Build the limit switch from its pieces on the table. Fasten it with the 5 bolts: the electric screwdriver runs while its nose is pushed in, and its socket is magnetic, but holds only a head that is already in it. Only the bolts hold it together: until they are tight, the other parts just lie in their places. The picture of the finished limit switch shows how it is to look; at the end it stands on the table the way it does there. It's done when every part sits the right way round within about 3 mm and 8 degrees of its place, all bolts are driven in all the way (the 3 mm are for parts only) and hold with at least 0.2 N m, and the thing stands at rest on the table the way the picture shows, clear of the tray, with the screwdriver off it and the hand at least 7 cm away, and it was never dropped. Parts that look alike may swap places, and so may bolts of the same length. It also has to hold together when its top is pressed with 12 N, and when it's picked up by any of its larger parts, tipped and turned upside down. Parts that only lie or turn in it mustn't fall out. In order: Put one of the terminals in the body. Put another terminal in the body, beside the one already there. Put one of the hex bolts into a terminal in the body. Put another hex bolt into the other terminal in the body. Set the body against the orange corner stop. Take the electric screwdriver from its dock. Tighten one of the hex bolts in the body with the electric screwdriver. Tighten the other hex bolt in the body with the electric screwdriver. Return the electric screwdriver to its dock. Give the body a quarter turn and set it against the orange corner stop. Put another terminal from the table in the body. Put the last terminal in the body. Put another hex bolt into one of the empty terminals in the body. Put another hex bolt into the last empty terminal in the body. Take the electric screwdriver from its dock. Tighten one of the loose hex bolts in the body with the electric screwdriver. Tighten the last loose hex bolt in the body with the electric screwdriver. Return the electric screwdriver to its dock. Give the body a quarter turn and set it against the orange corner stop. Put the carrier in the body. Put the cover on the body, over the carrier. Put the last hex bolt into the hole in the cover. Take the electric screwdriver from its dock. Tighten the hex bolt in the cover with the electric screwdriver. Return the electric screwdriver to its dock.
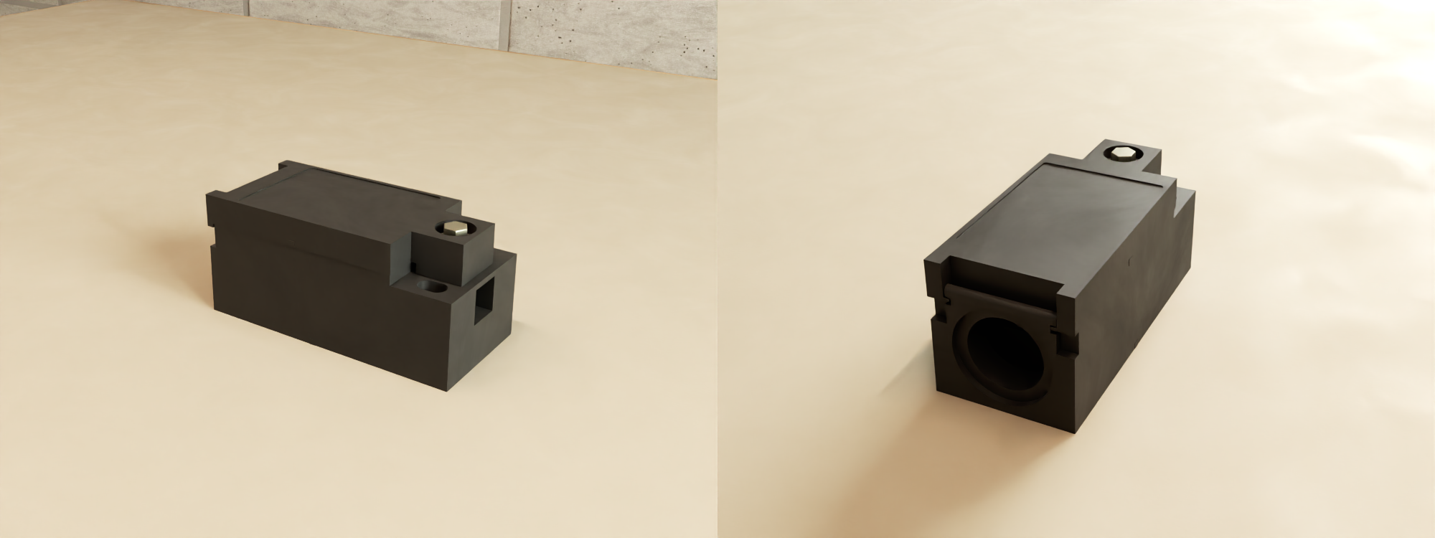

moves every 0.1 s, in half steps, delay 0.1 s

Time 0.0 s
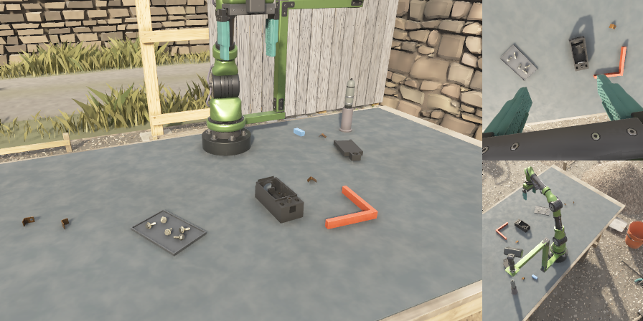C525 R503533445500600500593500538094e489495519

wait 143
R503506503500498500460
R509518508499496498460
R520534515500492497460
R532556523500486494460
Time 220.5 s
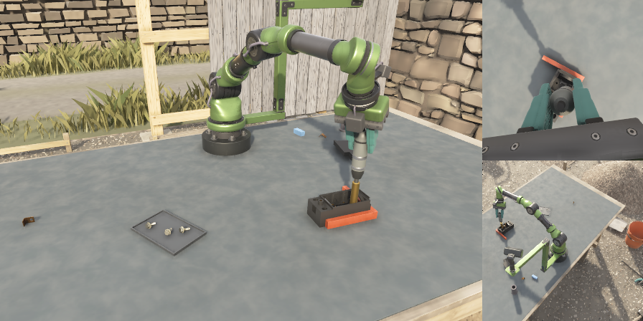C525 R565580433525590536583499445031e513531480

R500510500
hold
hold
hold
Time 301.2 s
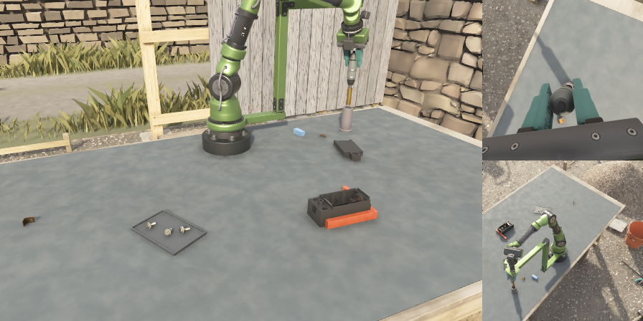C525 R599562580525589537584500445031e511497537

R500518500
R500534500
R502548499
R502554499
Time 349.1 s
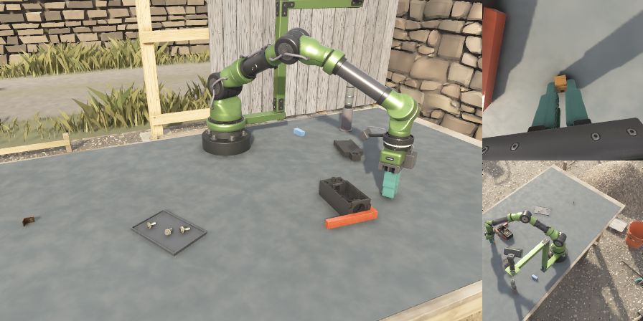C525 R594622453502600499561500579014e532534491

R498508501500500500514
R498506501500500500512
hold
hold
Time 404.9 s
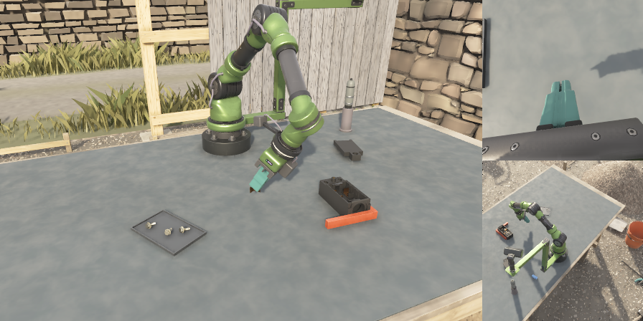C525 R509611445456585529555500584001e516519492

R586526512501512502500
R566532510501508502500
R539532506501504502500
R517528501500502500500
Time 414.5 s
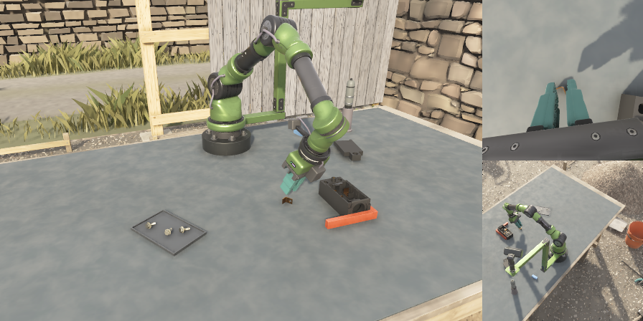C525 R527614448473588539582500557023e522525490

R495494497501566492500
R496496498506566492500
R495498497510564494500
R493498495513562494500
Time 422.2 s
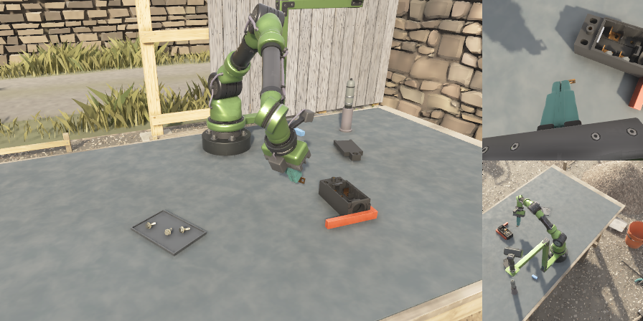C525 R534604448529587540578503437000e516517493

R588476515461504538500
R587484516460504539500
R588492515458504538500
R588500515458504538500
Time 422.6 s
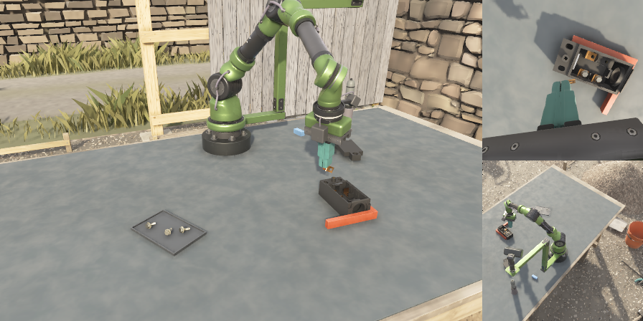C525 R552598451503599513575506434000e529512513

R588510515458504538500e571544560
R588516515458504538500e566554544
R587524513457504536500e560564528
R585532515459504535500e561580514
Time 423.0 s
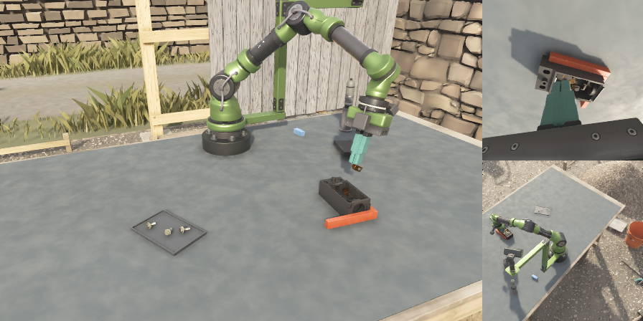C525 R571600454475595482571505430000e543521525

R576544512462504529500e555590501
R563552510468502524500e545594491
R544556505474500519500e534586485
R525554502482500515500e521570482
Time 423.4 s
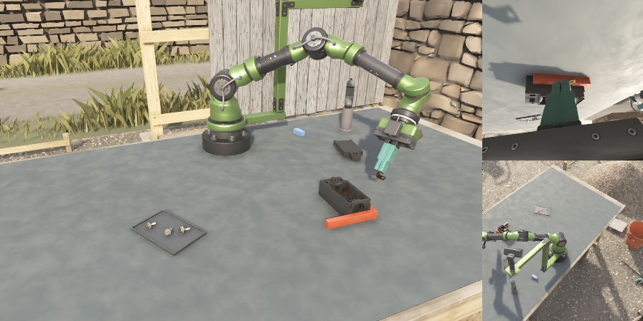C525 R588609457455579458569501428000e555540526

R513544500488500510500
R506534500493500504500
R502522499
R500508500500500500500
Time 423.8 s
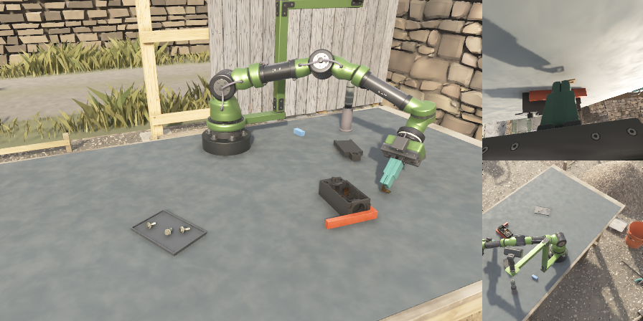C525 R592618457448570450569499427000e559552524

hold
R500500500
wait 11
R500502500
R500506500
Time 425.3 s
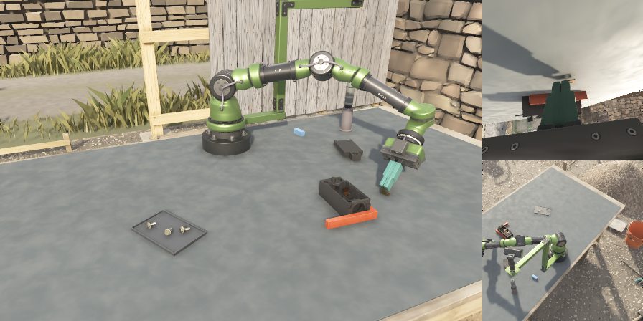C525 R592620457448570450569499427000e559553524

R500508500500500500520
hold
R500502500
hold
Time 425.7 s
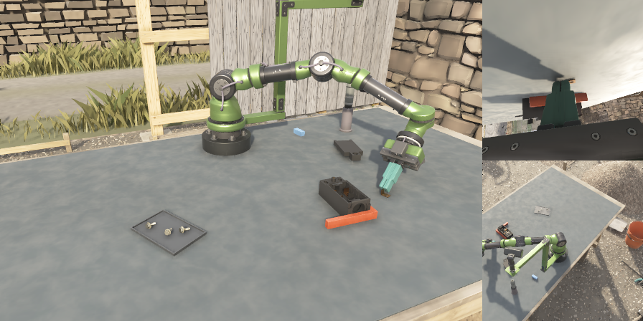C525 R592621457448570450569499427000e559553524

hold
hold
hold
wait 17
R499498498506500492500
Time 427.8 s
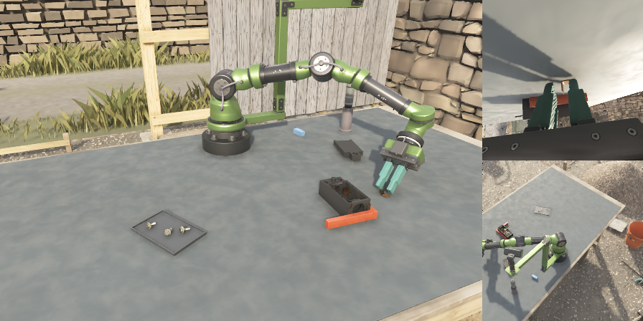C525 R592621457448570450569499427020e559554524

R497498497517500483500
R495496494528500471500
R494496492534500463500
R495496494539500459500
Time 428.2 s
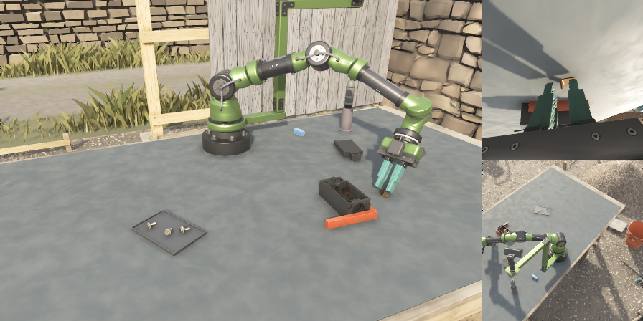C525 R591620456460584462569499427020e556545521

R493498495539498459500
R493498495537498461500
R493500495534498466500
R496500495527500472500
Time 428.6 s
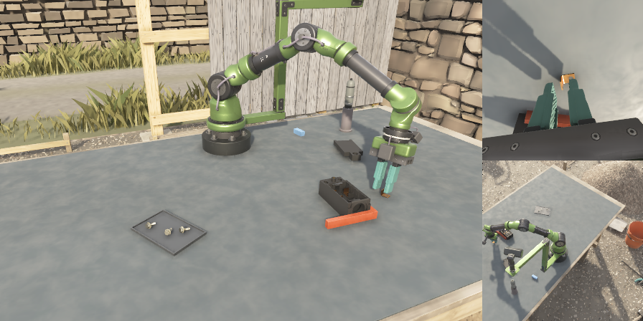C525 R589620455488598488569500428020e544531509

R497500497519500479500
R499500498511500488500
hold
hold
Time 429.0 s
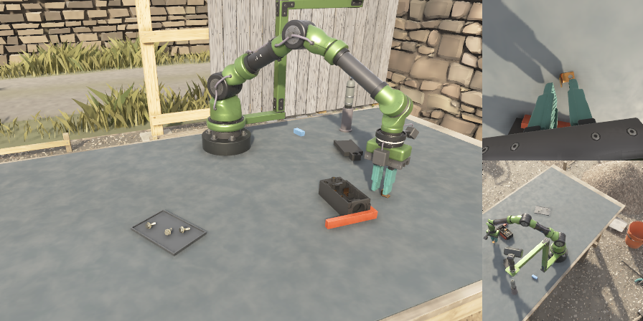C525 R589620455500600500569500428020e538528502

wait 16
R500504500
R500506503500500500480
hold
hold
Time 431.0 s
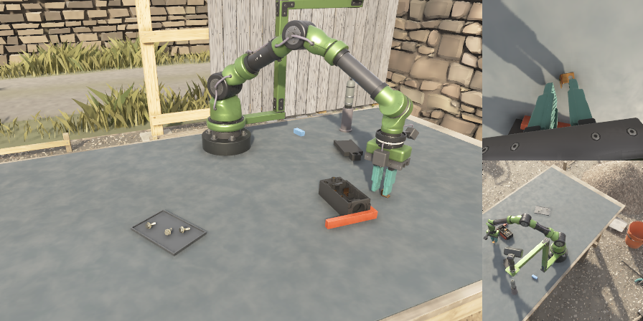C525 R589621455500600500569500428020e538528502

hold
hold
hold
hold
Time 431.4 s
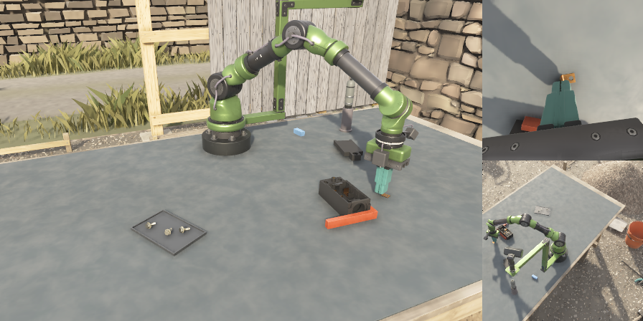C525 R589621455500600500569500428000e538528502

hold
hold
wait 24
R499496498
R497482497500502500500
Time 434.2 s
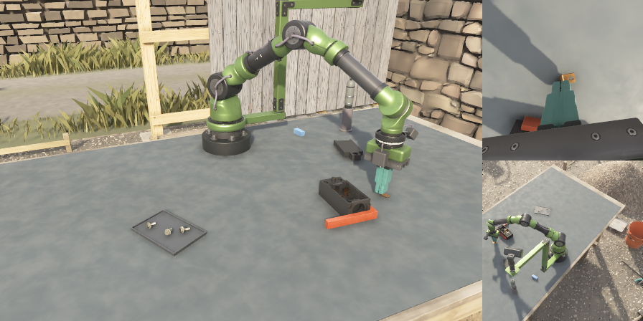C525 R589621455500600500569500428000e538528502

R491466495500508500500
R473452486500516500500
R453446475500526500500
R438448466502534499500
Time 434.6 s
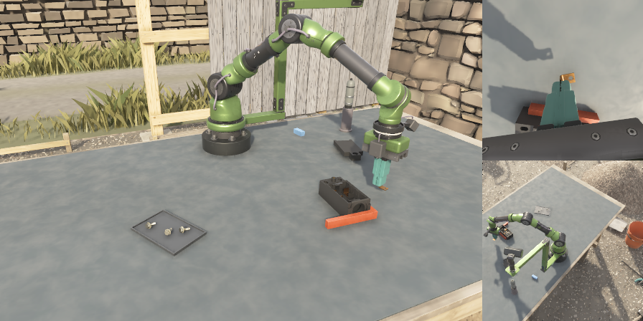C525 R585613453500600500563500422000e535524503

R430454467503536500500
R429466465501536502500
R433480467500530500500
R446498473500522500500e474488488
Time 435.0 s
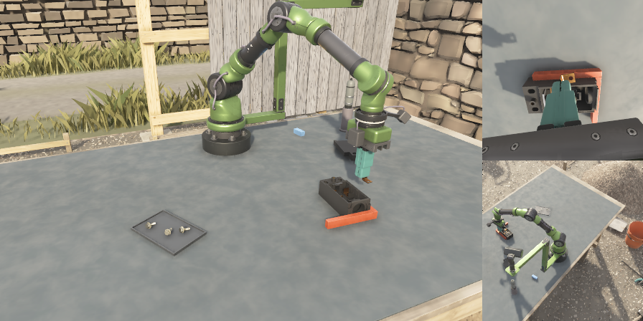C525 R570604445501600500540500409000e528517503

R465516483501516502500
R484530493
R496534498500502500500
R503530500
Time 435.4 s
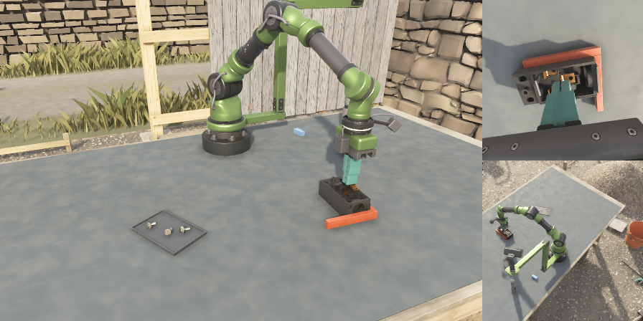C525 R564608442500600501531501405000e525517501

R503524503
hold
hold
hold
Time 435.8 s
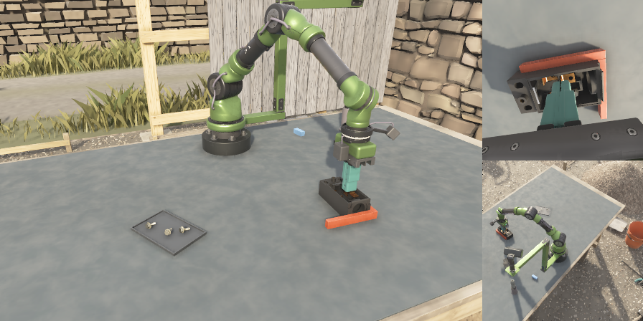C525 R564612443501600501531501405000e526518500

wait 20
R500504500
R502508499
R502510499
R502508499
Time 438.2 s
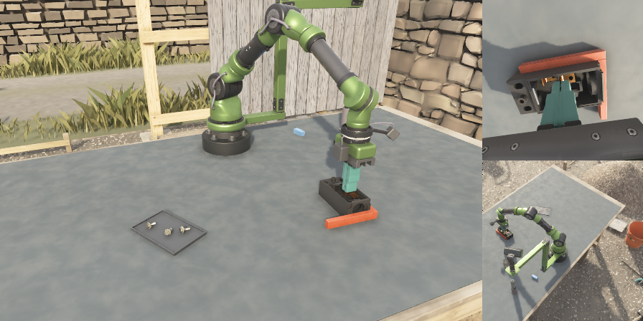C525 R564612443501600501531501405000e526519500

R503510500
R502510499
R502508499
R500508500
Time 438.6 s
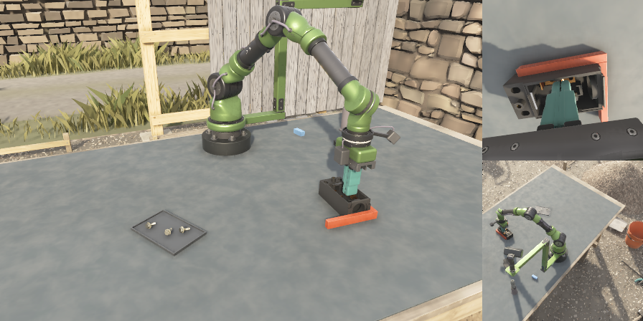C525 R564615442501600501532500405000e527520499

R500506500
hold
hold
R500500500
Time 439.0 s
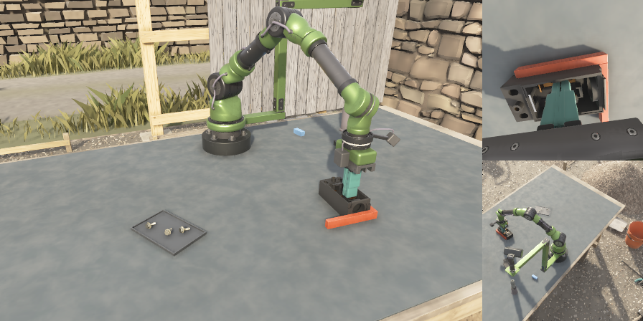C525 R565616442501600501532500405000e527520499

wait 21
R500500500500502500514
R500500500500502500507
hold
hold
hold
